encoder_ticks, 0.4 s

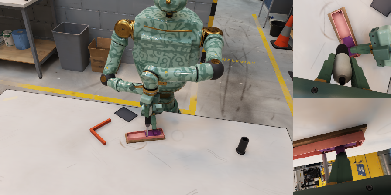R joints 26 20 -65 114 2 -77 -103, 453 2 811, 79 29 -54, -34 94 0, 0. L joints 96 5 -90 79 122 -109 4, 497 -28 948, 0 0 -100, -97 26 0, 30. Torso joints 296. Base. Camera 1409 75 1739, -79 -10 -61, -16 99 5
2349,2277,1306,3342,2066,1176,874,0,3143,2107,1027,2947,3441,809,2092,30,296,0,0,2048

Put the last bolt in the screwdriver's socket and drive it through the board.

2350,2278,1305,3327,2076,1182,873,0,3135,2104,1026,2940,3434,813,2086,0,295,0,0,2048
